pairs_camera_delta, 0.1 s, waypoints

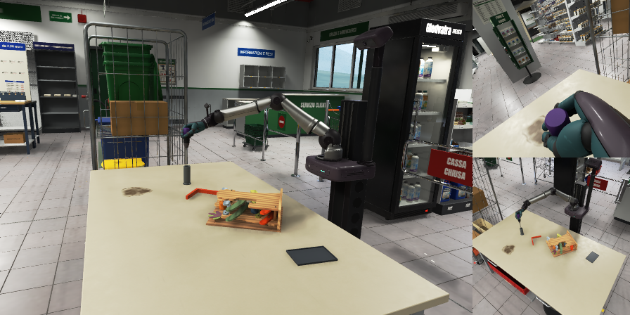R -287 -121 1819, -39 68 -62, -89 -11 45, 0, tips 16 41 123, 23 55 125, 7 55 124, -10 44 56, -22 41 51. Base. Camera 573, 3 -98 -22

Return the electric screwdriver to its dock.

position x=+0 y=+7 z=+2 rotation rx=+0.1 ry=+0.0 rz=+0.5 thumb thumb_x=-1 thumb_y=+8 thumb_z=-3 index index_x=-1 index_y=-4 index_z=-1 middle middle_x=+0 middle_y=-2 middle_z=-1 ring ring_x=+0 ring_y=+0 ring_z=+0 little little_x=+1 little_y=-1 little_z=+0 | base forward=+0 left=-1 turn_left=+0.0
